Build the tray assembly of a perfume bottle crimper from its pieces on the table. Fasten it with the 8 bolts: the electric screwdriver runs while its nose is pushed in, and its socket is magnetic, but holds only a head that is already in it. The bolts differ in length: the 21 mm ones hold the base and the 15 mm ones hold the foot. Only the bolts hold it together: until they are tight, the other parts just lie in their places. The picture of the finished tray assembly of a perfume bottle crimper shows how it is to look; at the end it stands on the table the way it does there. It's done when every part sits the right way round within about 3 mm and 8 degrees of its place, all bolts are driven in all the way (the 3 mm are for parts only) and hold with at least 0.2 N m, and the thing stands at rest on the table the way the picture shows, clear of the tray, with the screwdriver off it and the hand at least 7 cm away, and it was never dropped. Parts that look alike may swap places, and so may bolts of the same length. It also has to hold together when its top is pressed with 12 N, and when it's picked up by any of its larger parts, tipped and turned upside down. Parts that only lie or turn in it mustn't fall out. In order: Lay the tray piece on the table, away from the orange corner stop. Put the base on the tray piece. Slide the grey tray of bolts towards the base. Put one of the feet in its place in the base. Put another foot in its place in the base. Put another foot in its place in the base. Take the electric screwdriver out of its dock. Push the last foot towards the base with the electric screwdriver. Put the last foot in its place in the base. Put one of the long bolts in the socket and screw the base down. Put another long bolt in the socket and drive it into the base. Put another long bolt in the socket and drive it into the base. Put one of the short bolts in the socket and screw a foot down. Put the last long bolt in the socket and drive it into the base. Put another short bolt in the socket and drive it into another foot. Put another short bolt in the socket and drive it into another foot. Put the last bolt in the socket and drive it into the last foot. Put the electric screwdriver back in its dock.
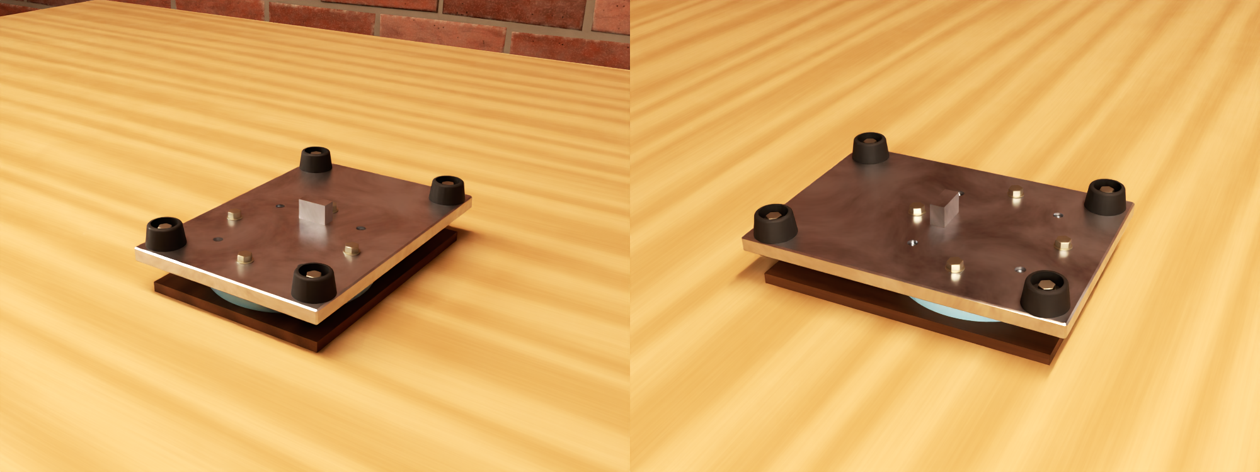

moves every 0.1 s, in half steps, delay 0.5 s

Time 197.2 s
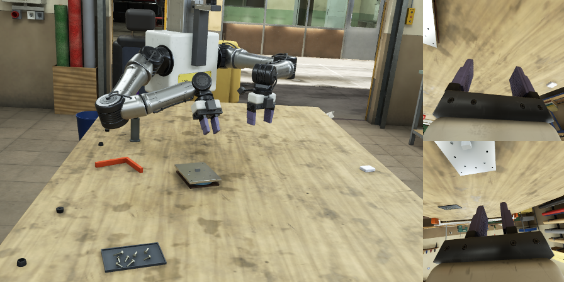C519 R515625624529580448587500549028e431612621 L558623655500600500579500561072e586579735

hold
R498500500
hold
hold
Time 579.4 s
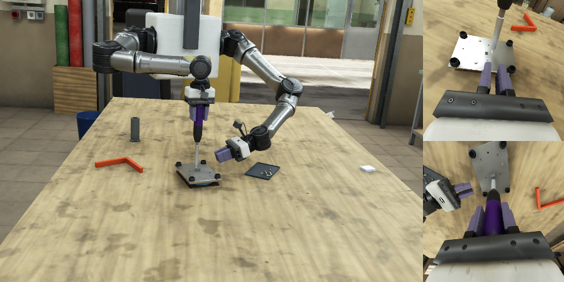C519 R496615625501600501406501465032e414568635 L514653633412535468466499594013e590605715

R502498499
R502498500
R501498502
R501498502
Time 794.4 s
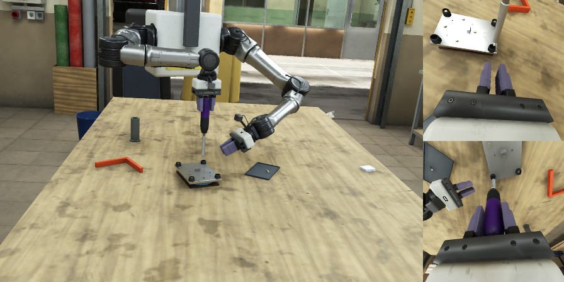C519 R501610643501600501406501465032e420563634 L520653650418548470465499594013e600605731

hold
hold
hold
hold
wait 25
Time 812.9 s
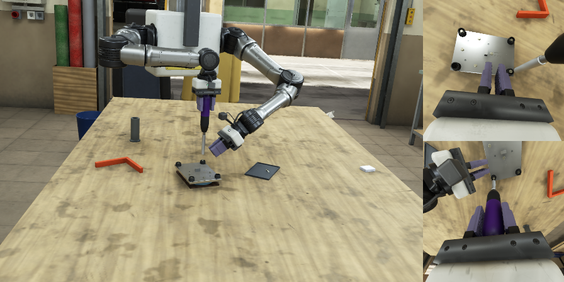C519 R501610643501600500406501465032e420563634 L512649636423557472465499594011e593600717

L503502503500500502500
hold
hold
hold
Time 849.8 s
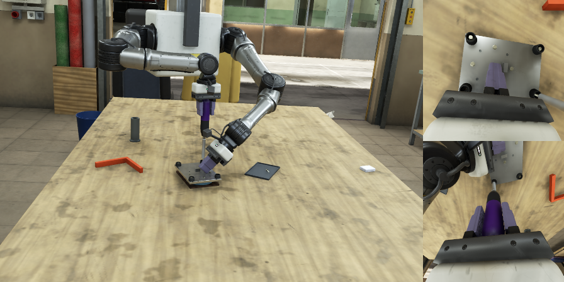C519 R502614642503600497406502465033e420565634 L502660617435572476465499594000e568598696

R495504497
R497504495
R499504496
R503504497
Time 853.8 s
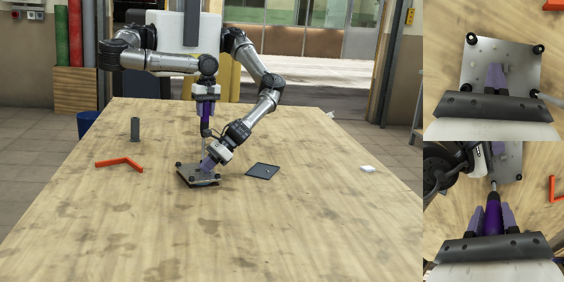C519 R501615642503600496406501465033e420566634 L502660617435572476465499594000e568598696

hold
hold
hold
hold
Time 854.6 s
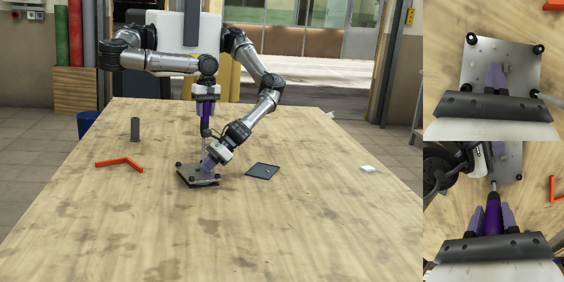C519 R501615642503600496406501465033e420566634 L502660617435572476465499594000e568598696

R500498502
R500498502
R500496502
hold
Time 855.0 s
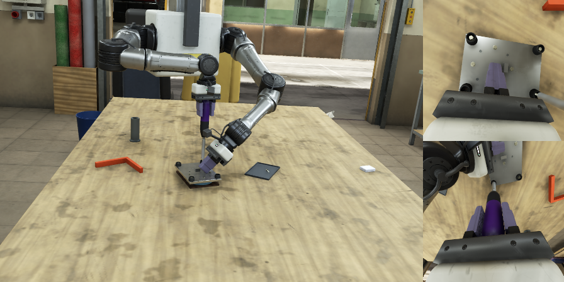C519 R501614642503600496406501465033e419565634 L502660617435572476465499594000e568598696

hold
R500496498
hold
hold
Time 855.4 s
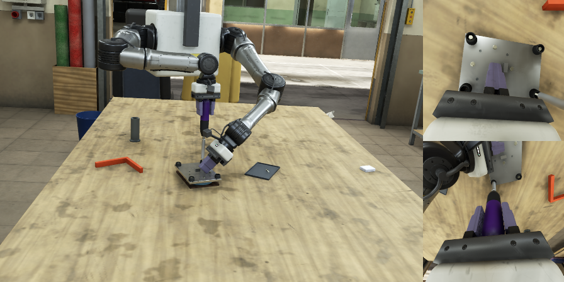C519 R501614642503600496406501465033e419565634 L502660617435572476465499594000e568598696

hold
hold
hold
hold
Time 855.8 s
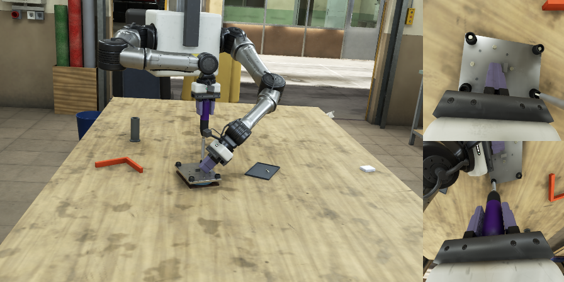C519 R501614642503600497406501465033e419565634 L502660617435572476465499594000e568598696

hold
hold
hold
hold
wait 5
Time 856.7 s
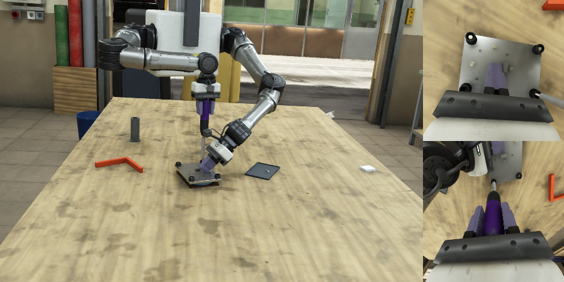C519 R501614642503600497406501465033e419565634 L502660617435572476465499594000e568598696

hold
hold
hold
hold
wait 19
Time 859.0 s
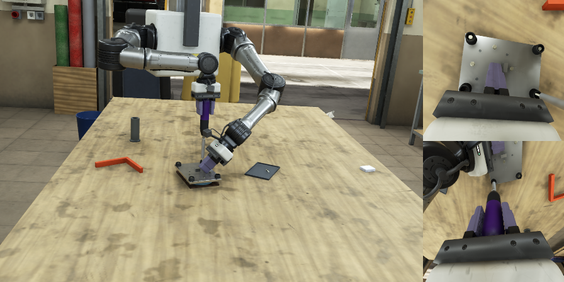C519 R501614642503600497406501465033e419565634 L502660617435572476465499594000e568598696

hold
hold
hold
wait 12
R500500500
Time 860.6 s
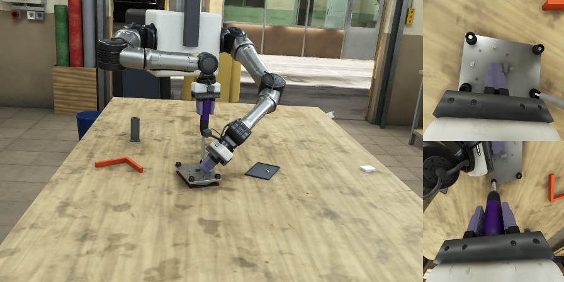C519 R501614642503600497406501465033e419565634 L502660617435572476465499594000e568598696

R502500500
R502500500
hold
R500498502
R498498501
hold
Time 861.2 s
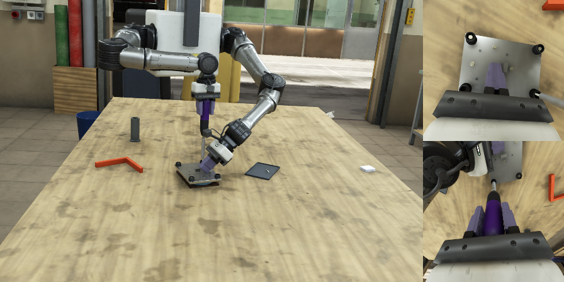C519 R501614642503600497406501465033e419565634 L502660617435572476465499594000e568598696

R499500498
hold
hold
R500500498
R502500499
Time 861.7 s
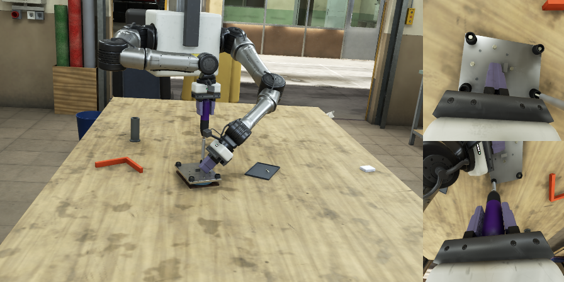C519 R501614643503600497406501465033e419565634 L502660617435572476465499594000e568598696

hold
R502500500
hold
hold
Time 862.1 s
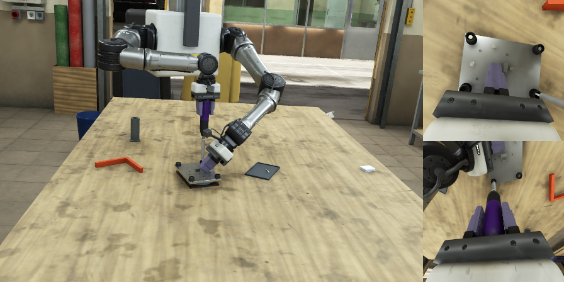C519 R501614642503600497406502465033e419565634 L502660617435572476465499594000e568598696

R500500502
hold
R498500500
R499500498
R499502498
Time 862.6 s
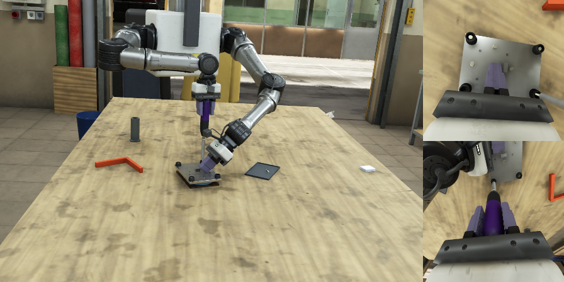C519 R501614642502600497406501465033e420565634 L502660617435572476465499594000e568598696

R500502498
hold
R502502499
hold
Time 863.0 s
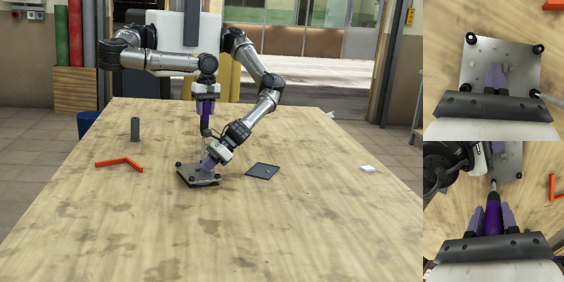C519 R501614642503600497406501465033e419565634 L502660617435572476465499594000e568598696

R502504500
hold
R500506500
R500506500
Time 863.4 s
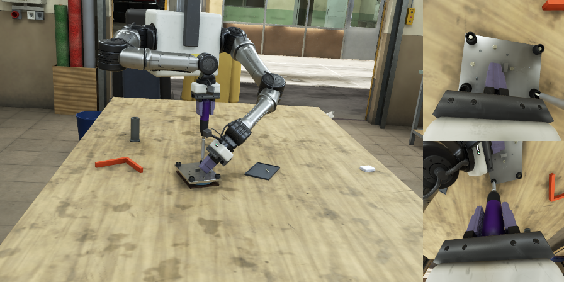C519 R501614642503600497406502465033e419565634 L502660617435572476465499594000e568598696

R500508500
R500508500
R500498500500500500500
hold
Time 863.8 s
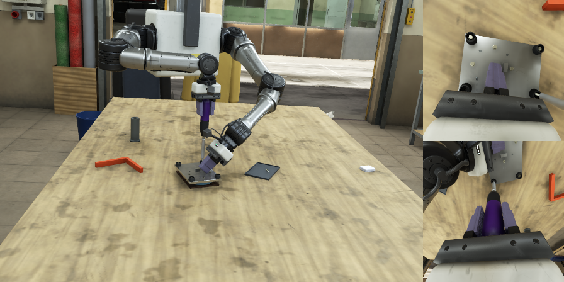C519 R501614642502600497406501465033e420565634 L502660617435572476465499594000e568598696

hold
hold
hold
hold
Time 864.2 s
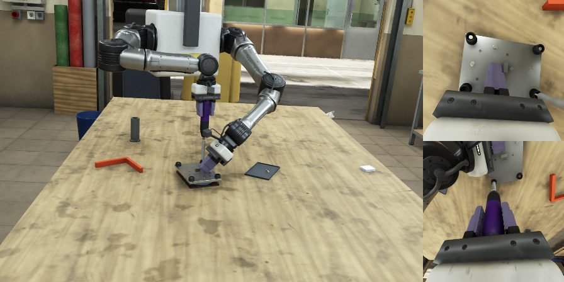C519 R501616642503600497406501465033e419566634 L502660617435572476465499594000e568598696

hold
hold
hold
hold
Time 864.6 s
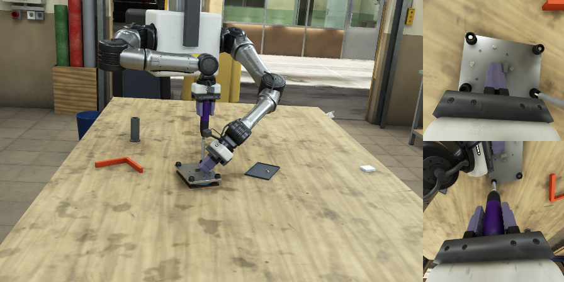C519 R501614642503600497406501465033e419565634 L502660617435572476465499594000e568598696

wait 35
R498498500
R498496500498500500500
hold
R500496502
R500498502
hold
hold
hold
hold
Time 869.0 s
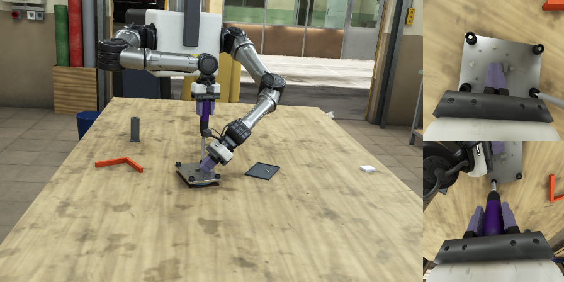C519 R501614642503600496406501465033e419565634 L502660617435572476465499594000e568598696

R498500500
hold
hold
R500498498
R502498499
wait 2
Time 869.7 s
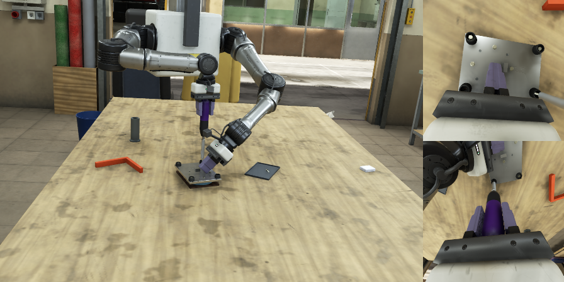C519 R501614643503600496406501465033e419565634 L502660617435572476465499594000e568598696

R502498500
hold
R500498502
hold
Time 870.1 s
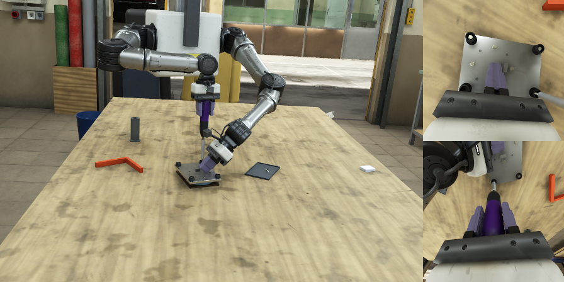C519 R501615642503600496406501465033e419565634 L502660617435572476465499594000e568598696

R498498500
hold
R499498498
hold
hold
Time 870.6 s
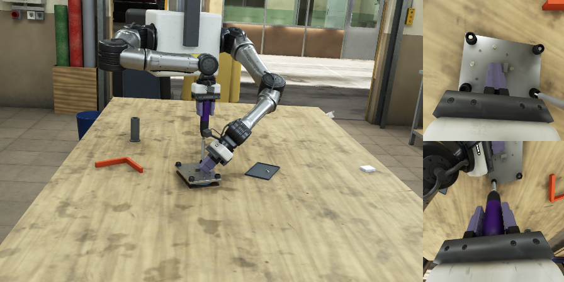C519 R501615643503600496406501465033e419565634 L502660617435572476465499594000e568598696

R500498498
hold
R502498500
hold
hold
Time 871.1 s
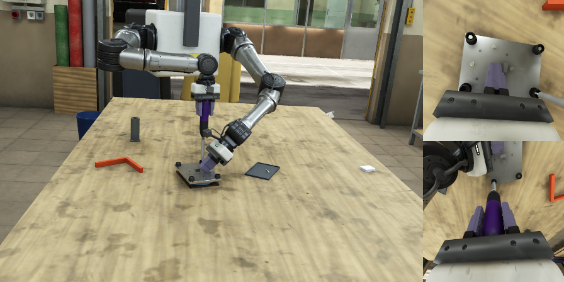C519 R501615642503600496406501465033e419565634 L502660617435572476465499594000e568598696

hold
R500498502
hold
R498498500
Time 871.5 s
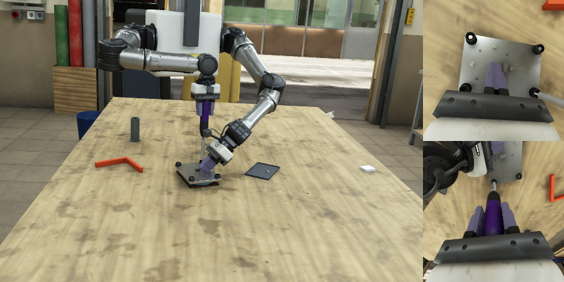C519 R501615642503600496406501465033e419566634 L502660617435572476465499594000e568598696

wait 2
R500500498
hold
R502500500
R502500500
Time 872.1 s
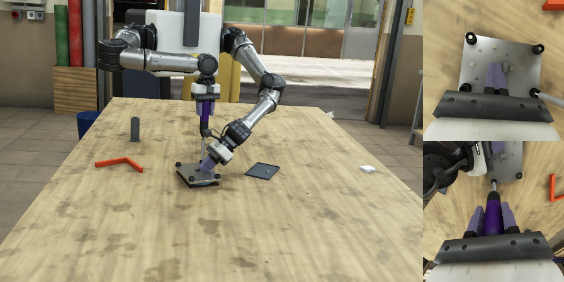C519 R501615643503600496406501465033e419566634 L502660617435572476465499594000e568598696

hold
hold
hold
hold
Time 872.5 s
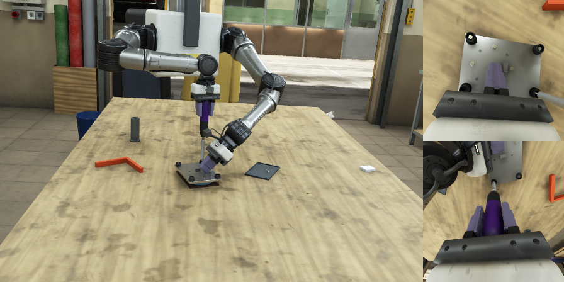C519 R501615642503600496406501465033e419566634 L502660617435572476465499594000e568598696

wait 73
R500496500
hold
R502496500
hold
R502498500
R502498500
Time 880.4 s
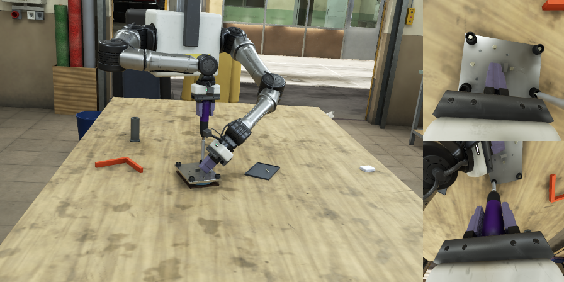C519 R501615642503600496406501465033e419566634 L502660617435572476465499594000e568598696

hold
hold
hold
hold
hold
